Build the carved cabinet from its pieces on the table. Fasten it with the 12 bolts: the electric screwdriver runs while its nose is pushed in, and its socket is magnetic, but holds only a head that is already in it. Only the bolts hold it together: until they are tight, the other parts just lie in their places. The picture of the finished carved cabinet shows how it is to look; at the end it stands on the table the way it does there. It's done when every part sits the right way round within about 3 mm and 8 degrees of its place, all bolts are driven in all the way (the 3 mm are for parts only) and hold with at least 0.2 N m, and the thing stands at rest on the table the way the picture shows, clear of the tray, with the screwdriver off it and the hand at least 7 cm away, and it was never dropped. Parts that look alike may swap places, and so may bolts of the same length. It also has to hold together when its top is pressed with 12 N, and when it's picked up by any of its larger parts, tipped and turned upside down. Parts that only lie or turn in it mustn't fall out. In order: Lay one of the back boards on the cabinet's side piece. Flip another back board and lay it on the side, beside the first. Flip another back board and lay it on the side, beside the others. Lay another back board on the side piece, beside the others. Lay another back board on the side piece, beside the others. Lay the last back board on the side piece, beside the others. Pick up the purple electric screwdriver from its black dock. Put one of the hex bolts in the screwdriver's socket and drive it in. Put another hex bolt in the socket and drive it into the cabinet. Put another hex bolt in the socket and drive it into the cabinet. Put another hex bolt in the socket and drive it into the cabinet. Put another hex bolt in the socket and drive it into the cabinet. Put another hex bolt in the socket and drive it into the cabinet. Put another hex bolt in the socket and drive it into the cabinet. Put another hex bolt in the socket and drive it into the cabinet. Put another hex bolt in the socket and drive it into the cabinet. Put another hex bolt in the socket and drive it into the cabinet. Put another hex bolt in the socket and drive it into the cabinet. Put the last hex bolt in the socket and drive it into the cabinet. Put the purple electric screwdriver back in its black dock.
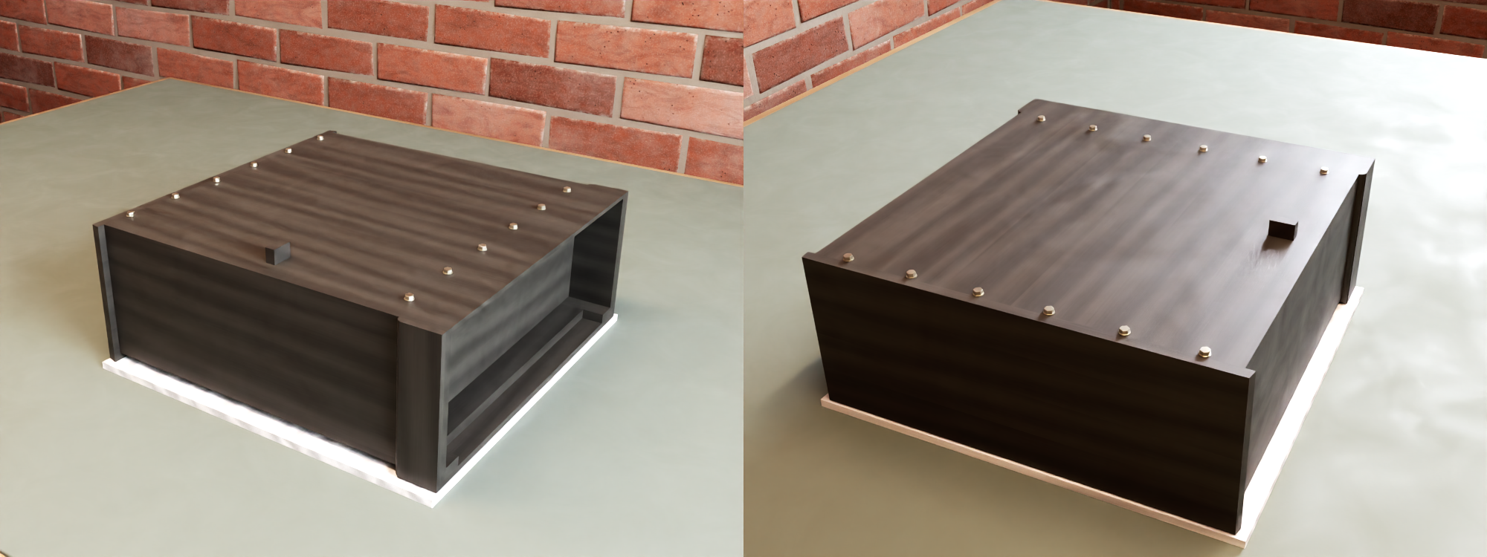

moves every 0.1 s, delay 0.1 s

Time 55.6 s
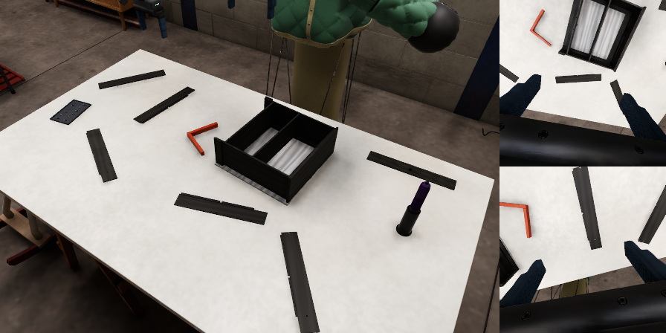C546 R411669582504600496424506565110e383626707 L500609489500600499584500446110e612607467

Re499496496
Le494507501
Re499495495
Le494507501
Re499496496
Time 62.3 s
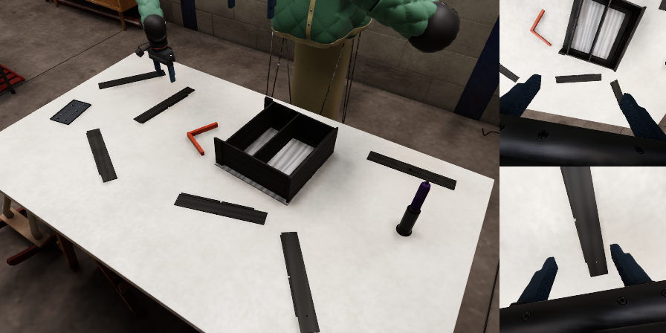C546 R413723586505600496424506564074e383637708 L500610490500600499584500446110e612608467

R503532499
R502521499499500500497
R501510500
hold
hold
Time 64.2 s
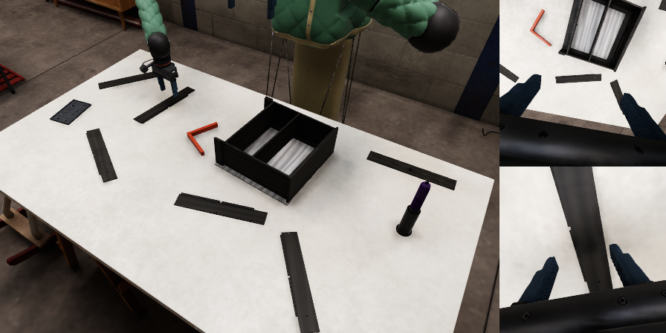C546 R414739586504600495424506565072e383642705 L500610489500600499584500446110e612608467

R497512501500500500489
R496519501
R495521501500499501495
R497519501
R498514502
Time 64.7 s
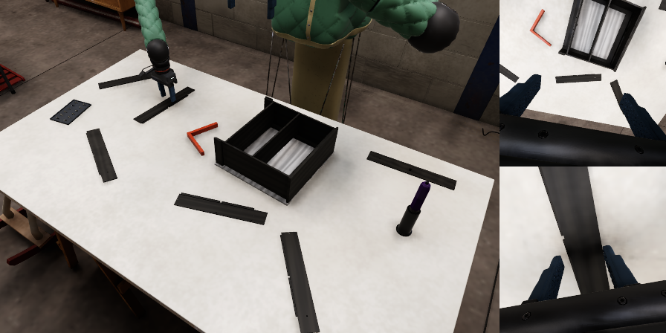C546 R411747586504600495424506564055e383644703 L500610489500600499584500446110e612608467

R499508501
R501504501
R502502500
R501501500
hold
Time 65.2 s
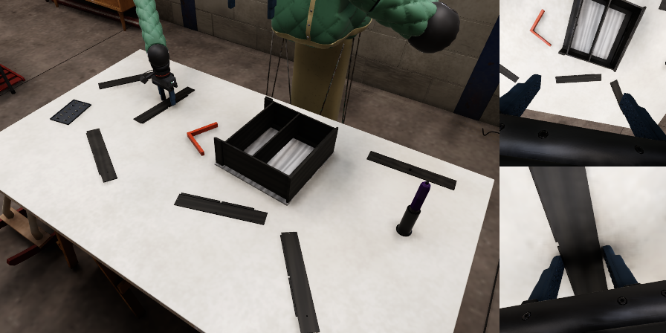C546 R411751586504600495424506564055e383646702 L500609490500600499584500446110e612608467

hold
hold
hold
R501500500500500500500
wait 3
R501500501500500500485
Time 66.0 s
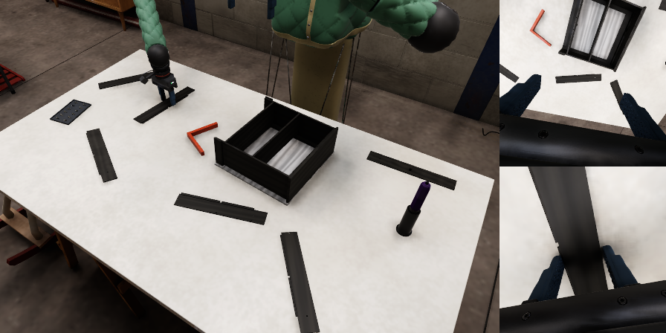C546 R411751586504600496424506564055e383646702 L500610490500600499584500446110e612608467

hold
hold
hold
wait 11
R501498500
R503490499
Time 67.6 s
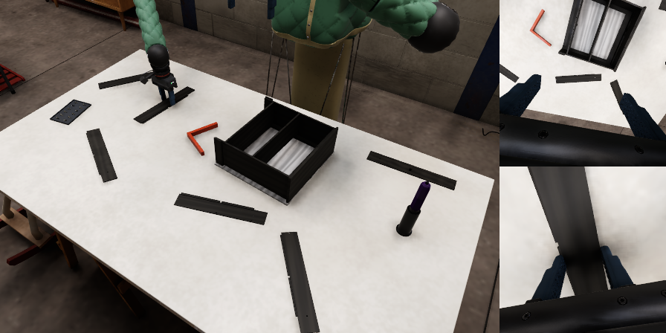C546 R411751586504600496424506564049e383646702 L500610489500600499584500446110e612608467

R505479496
R511468489500499500500
R517461479499497500500
R522462472499492501500e493500470
R527466467499486502500
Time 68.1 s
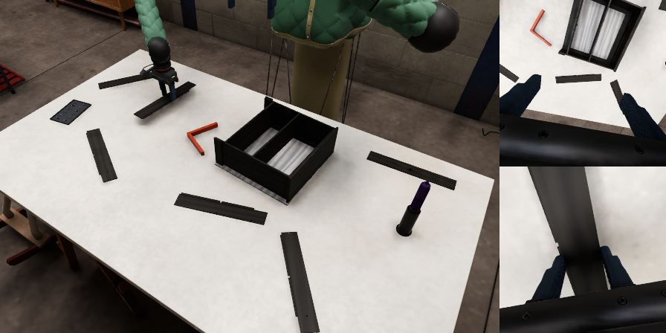C546 R414740581504600495423506563049e382645700 L500609490500600499584500446110e613608467

R528470464499482502500
R530473462499480502500
R531477462499480502500
R532480463499480502500e497505447
R532482463499480502500
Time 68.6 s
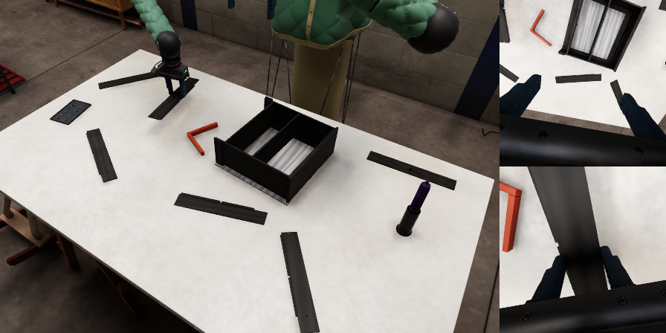C546 R428726563502600495407504537049e379647680 L500610489500600499584500446110e612608467

R532484462499480502500
R532485462499480502500
R533485463499480502500e505502444
R532485464500481502500
R532486465499481502500
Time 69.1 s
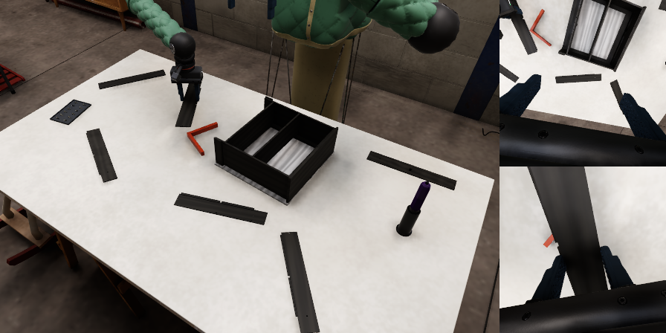C546 R444718543501600494400501502049e379648654 L500610489500600499584500446110e612608467

R534487465499481502500
R535487463499480503500
R536488461500480503500e516497440
R534489460500480502500
R534489458500480502500
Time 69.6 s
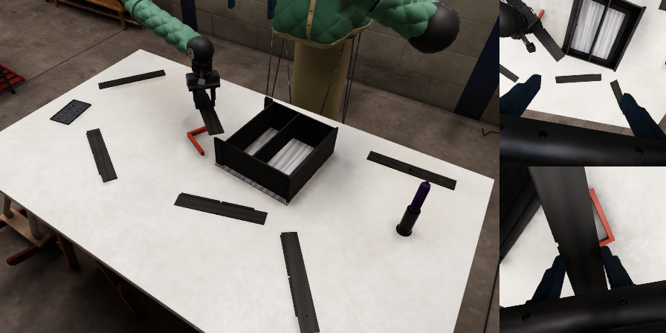C546 R461713525498600494405497468049e384647627 L500610489500600499584500446110e612607467

R533491459500480502500
R533493461499480503500
R532494462499480503500
R533496462500481502500
R534497461500482502500e531497452
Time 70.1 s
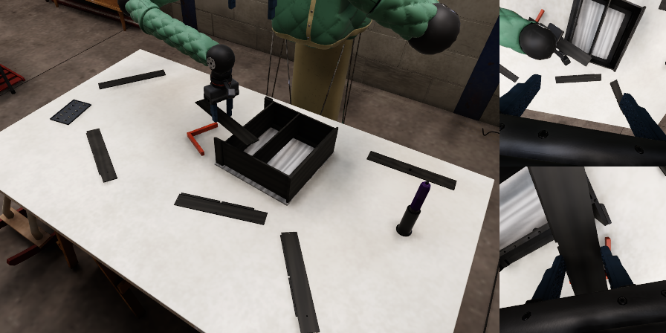C546 R476709505497600493421493439049e395645601 L501610489500600499584500446110e612608467

R534498460500486502500
R534498459499492501500
R532505463499496500500
R528510468
R519515479
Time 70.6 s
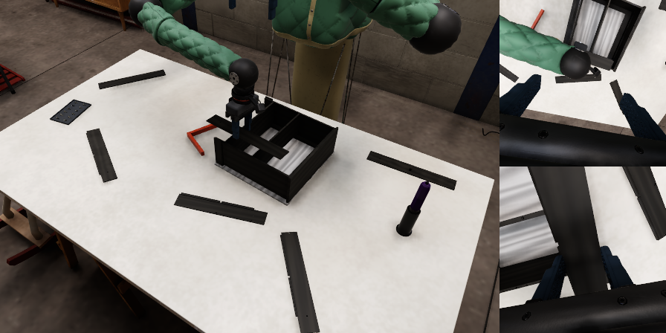C546 R494710482496600493438492422049e411644578 L501610489500600500584500446110e612607467

R512516489
R504510497
hold
R500499501500500500500
hold
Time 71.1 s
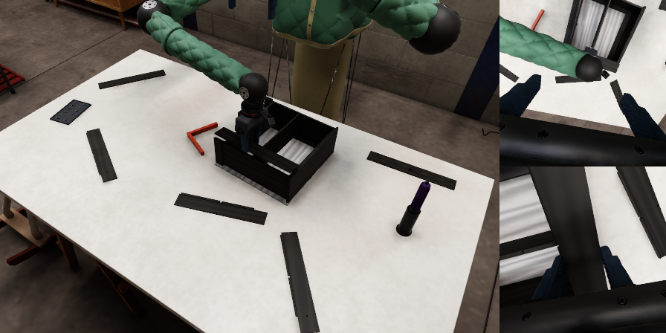C546 R500716475496600492439491421049e417648572 L501610489500600499584500446110e612607467

hold
hold
hold
hold
hold
hold
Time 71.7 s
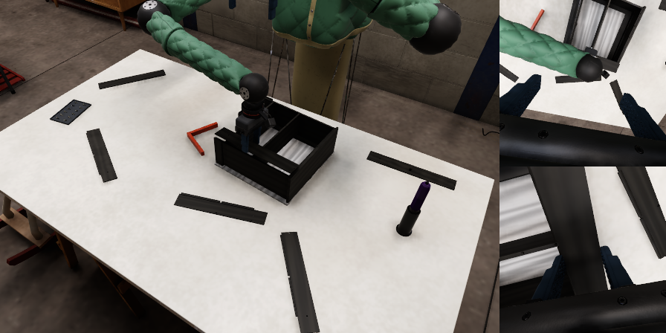C546 R500716475496600493439492421049e418648572 L501610489500600500584500446110e612607467

hold
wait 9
R498501505500500501500
R497504508501500501500
R497504507502500502500
R499502504502500503500
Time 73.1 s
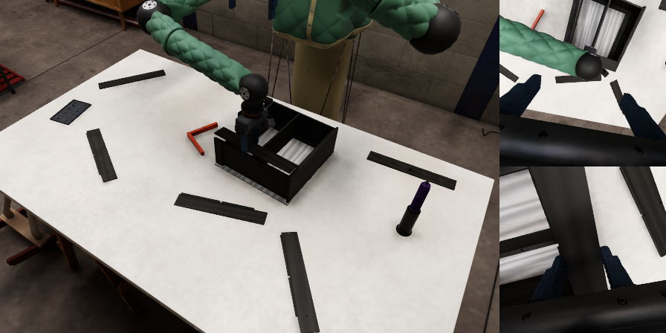C546 R499717477495600494439492421049e417648573 L501610489500600500584500446110e612607467

R500500502502500503500
R501500501502500502500
R500500501
R500501502500500501500
R500501502
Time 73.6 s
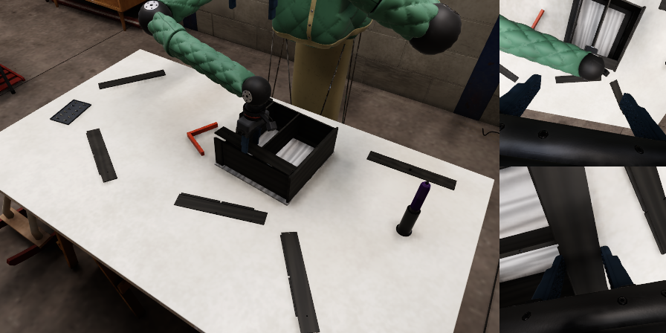C546 R500718477491600497439492421049e419648571 L501610489500600500584500446110e612607467

R502500501
R502500500
R502500500
hold
hold
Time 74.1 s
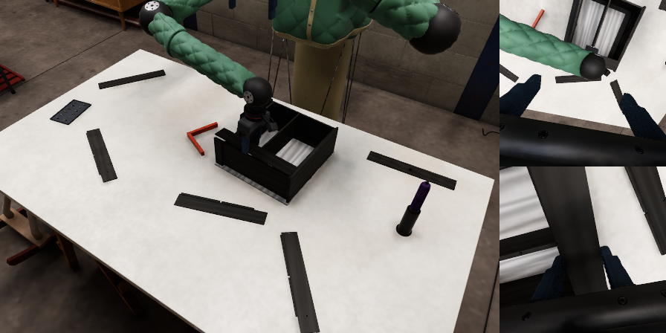C546 R500719477491600497439492421049e420648570 L501610489500600500584500446110e612607467

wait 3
R501499501
R501500500499500499500
R501502500499500498500
R501502501499500498500
R501502501498500498500
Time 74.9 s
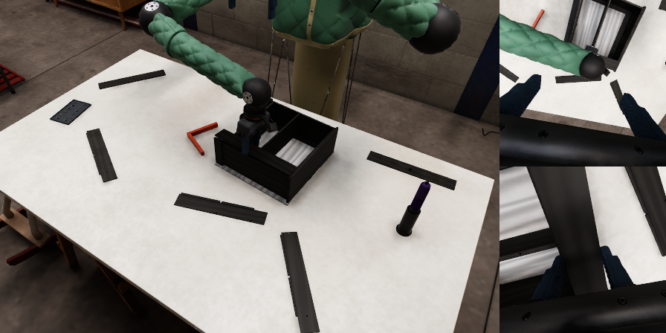C546 R500720477492600496439492421049e419648571 L501610489500600499584500446110e612607467

R500502502
R500502502499500499500
hold
hold
hold
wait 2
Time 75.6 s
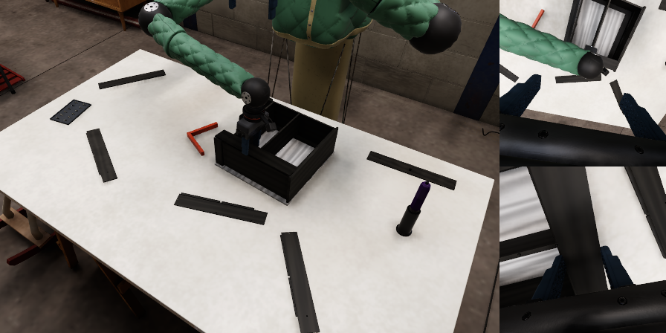C546 R500720477493600495439492421049e419649572 L501610489500600499584500446110e612607467

R501501502500500499500
R501501502501500498500
R501501502502501497500
R501500502
R500500501501500498500
R500499501501500498500
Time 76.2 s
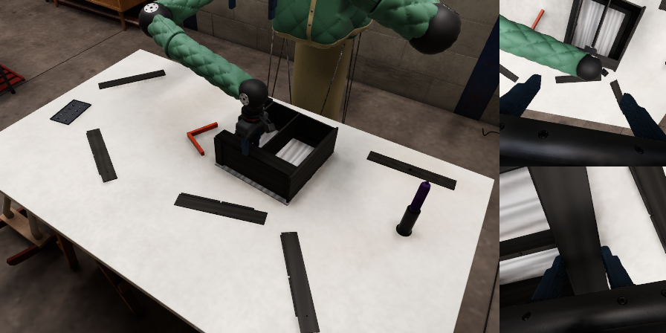C546 R500720477496600497439496421049e419650572 L501610489500600500584500446110e612607467

R499499500501500498500
R499499500
hold
R500499501500501499500
R500500501
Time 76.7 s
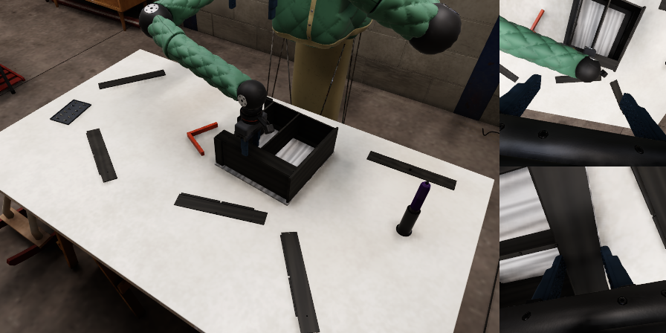C546 R500721477498600499439498421049e419651572 L501610489500600500584500446110e612607467

R500500502
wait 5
R501500502499500500507
R501499502
hold
hold
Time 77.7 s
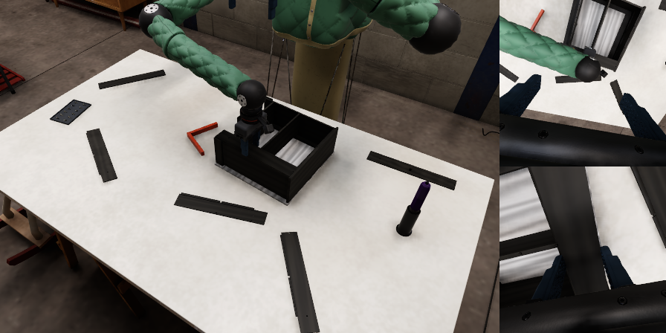C546 R500721477498600499439498421049e418651572 L501610489500600500584500446110e612607467

R500499501500500499514
R500499501500500499504
R500498501500500500497
R500498502
hold
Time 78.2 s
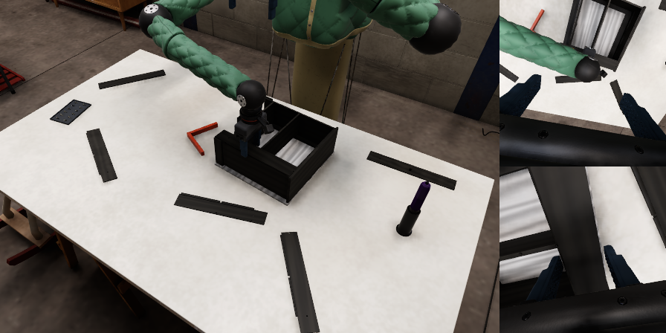C546 R500721477499600499439499421053e418651572 L501610489500600500584500446110e612607467

R500499502500500500497
R500498501
hold
R500498501500501500497
hold
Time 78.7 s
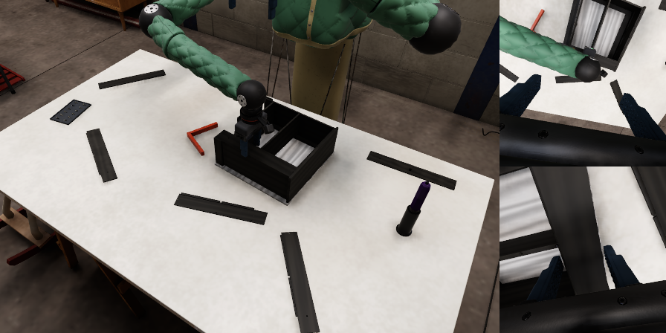C546 R500721477499600499439499421057e419651572 L501610489500600500584500446110e612607467

hold
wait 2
R499498502500499500505
R499495502
R500492501
R500492501
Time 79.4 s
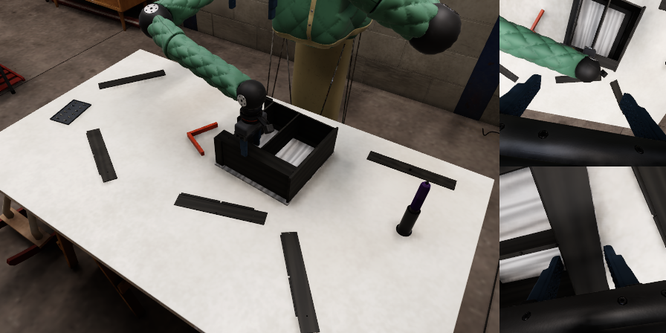C546 R500720477499600499439499421059e418651572 L501610489500600500584500446110e612607467

hold
hold
hold
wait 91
R499491500 L503499503501502502500e505501500
R497481499499499500503 L506499503502506504500e516496501
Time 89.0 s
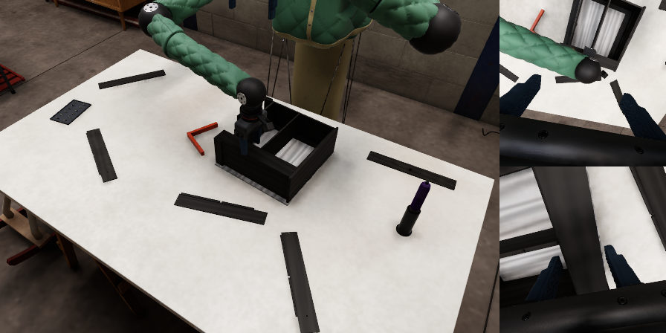C546 R500719477499600499439499421059e418650572 L501610489500600500584500446110e612607467

R489475492500497500500 L509501503503510507500e526492502
R479474485500494499507 L509503505504513509494e532491503
R468483476501492499500 L508504504505515511500e531501502
R463497471501491499504 L506506504505516512490
R460509468501491500500 L505507502505516512500
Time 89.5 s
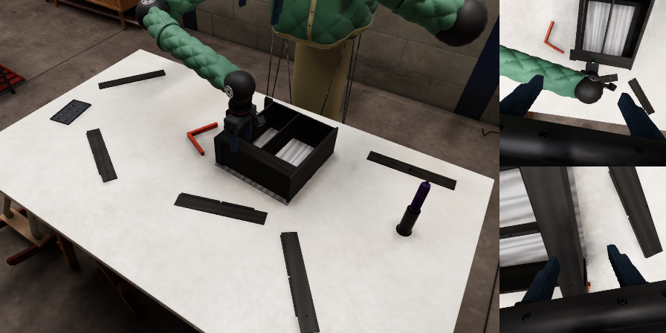C546 R490709469500600500446500416070e417644572 L505611490486599508570515430100e626603468

R462514469500491500505 L505507502504515512496
R461520471500491500500 L506506503503515513500
R461523473500491499500 L507505504502515514497
R461527474500491499500 L508506505501515514500
R463529475500491500500 L507507505501515514496
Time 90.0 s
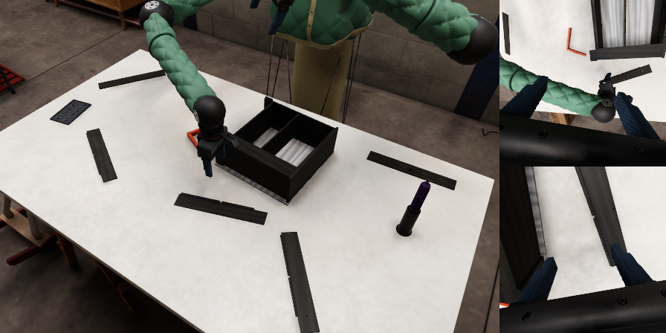C546 R470719453501600502460502408075e420647569 L509616490468593519543533416093e638615468

R469533480500492500500 L507507505501515514500e521525504
R475535485499493500500 L506506504500514514496
R484531491499495500500 L506506504499513515500
R491524496499497500500 L506505505499513515496
R496515500 L507505504499513516500
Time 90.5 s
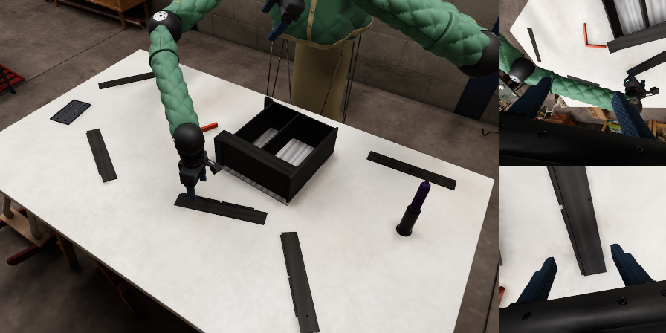C546 R457735444502600502472503404075e427654565 L512620492451582530512540409081e650626471

L507505505499512516497
L507506505498511516500
L507506504497511516500
R500499501 L507506504497511516500
L506505504497511517500
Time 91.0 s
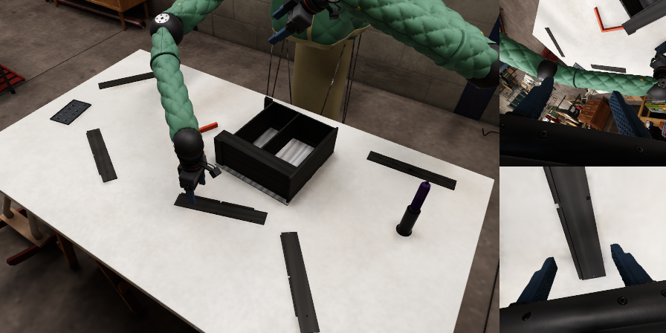C546 R457738444502600502472502404075e428656565 L516623493437568539481535408078e662638475

L506505503496510517500
L506505504495509517503
L507506504495509518500
L507505504495508518500e515522512
L506505503495508518496
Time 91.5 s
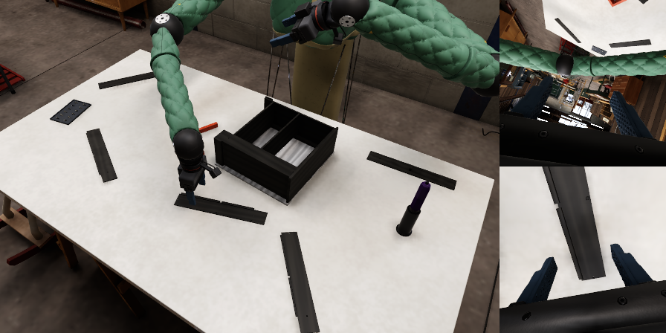C546 R457738444502600502472502404075e428656565 L520627494426550546457519412081e672649482

L507504503495507518500
L507504503496505515500
L507505503497503510500
L505503502498502505500
L502501502
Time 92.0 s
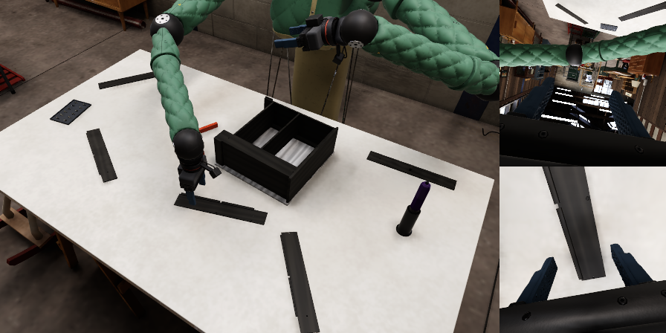C546 R457738444502600502472502404075e428657565 L523630495420534550447500415076e681658488

hold
L499499502500500500500
hold
hold
hold
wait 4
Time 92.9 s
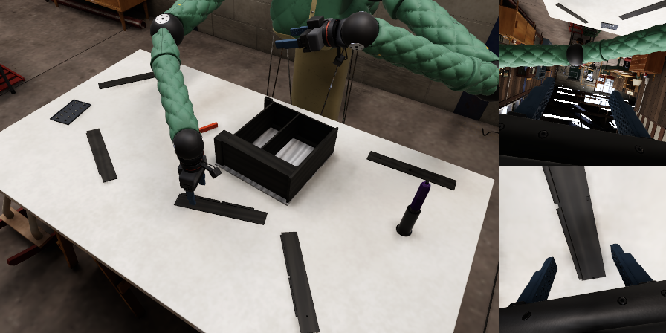C546 R457739444502600502472502404075e428657565 L524630495420534550446500416076e681659489

R500502501500500500497
R500511502500499500507
R500519502500499500490
R500523502500499500496
R500521501500500500491
R500516502
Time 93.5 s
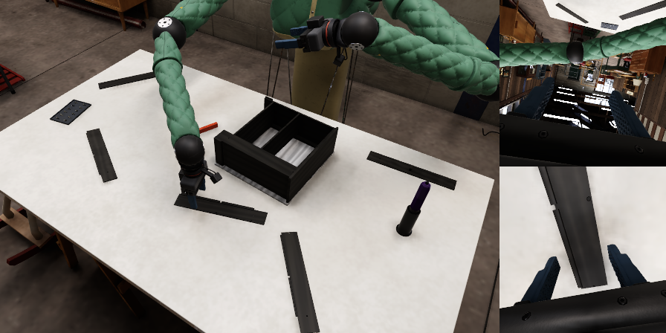C546 R457745444502600502473503404065e430660564 L524630494420534550446500416076e681659489

R500509502
R500505502
R500503502
R500501502
R500501501
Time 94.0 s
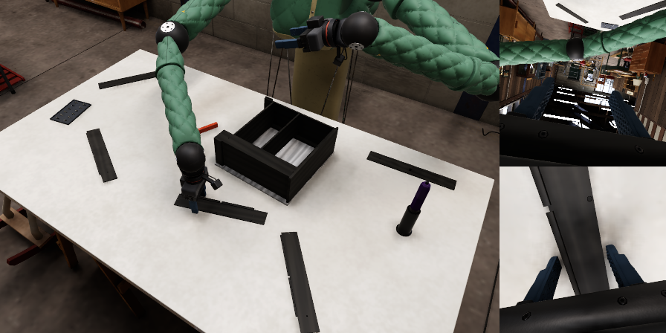C546 R457751444502600502473502404063e432663564 L524630495420534550446500416076e681659489

hold
hold
hold
R500501502
hold
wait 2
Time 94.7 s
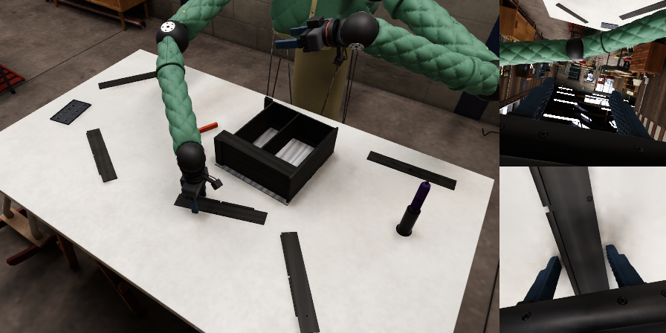C546 R457751444501600502473502404063e432663564 L524630495420534550446500416076e681659489

R500501502501500500481
hold
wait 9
R501500502
R501491503
R501479505
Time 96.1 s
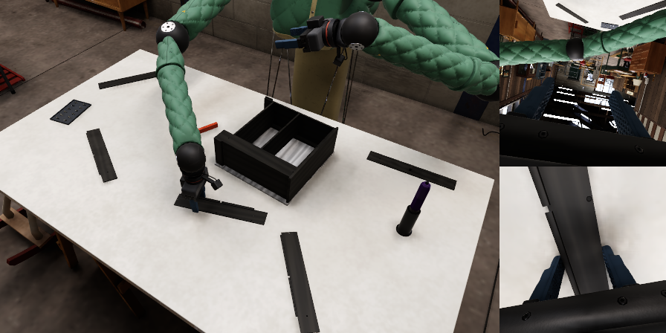C546 R457751444501600502473502404053e432663564 L524630495420534550446500416076e681659489

R502464507498500498500
R505455510496501495500
R507451513494502490500
R510456516492503485500
R511461516490503482500
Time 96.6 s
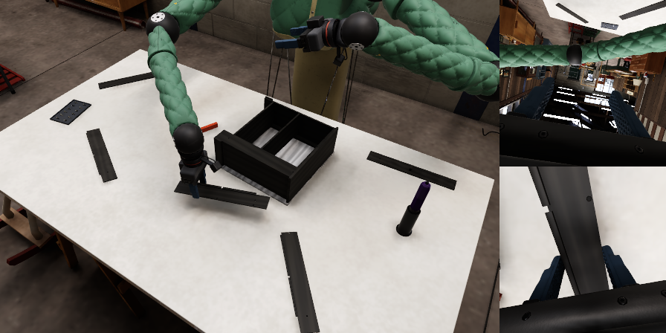C546 R459735448507600497472499404053e422657570 L524630495420534550446499416076e681659489

R511465516490503482500
R512468516490503482500
R513468517490503482500
R514468519490503481500
R513469520490503481500
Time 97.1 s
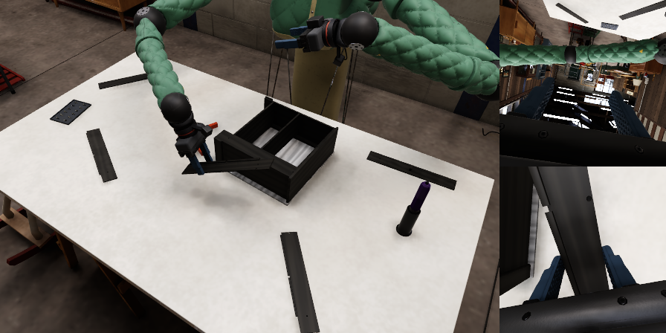C546 R465717455535591479466492406053e407660588 L524630494420534550446500416076e682659489

R512470521491503481500
R511470522491503481500
R512470522491503481500
R512471523491502481500
R514470524490502481500
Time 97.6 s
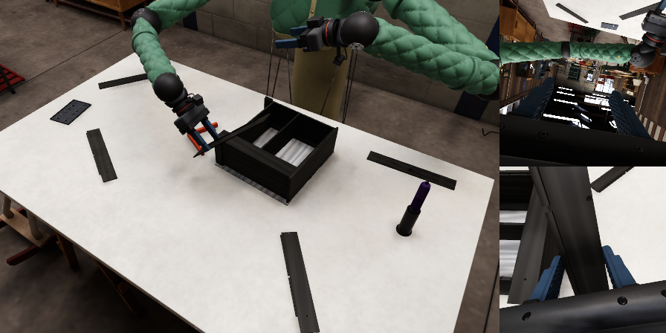C546 R472702465560571463457489410053e399670606 L524630495420534550446500416076e682659489

R514470524490502481500
R514470525491502481500
R513471527491502481500
R513472528491501481500
R513474528491501481500 L499499502
